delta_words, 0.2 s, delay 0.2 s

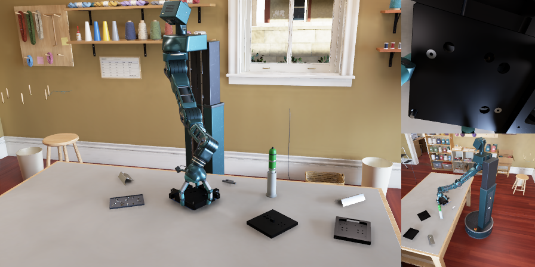R -36 765 1469, 2 100 0, 88 -2 47, 124, tips 0 -68 153, 76 44 149, -48 28 153. Base. Camera 1548, -1 30 95, 100 3 0

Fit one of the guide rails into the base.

R down 10 away 7 tipaway 1 close 15t500532497i449470503m537479489 B500500500
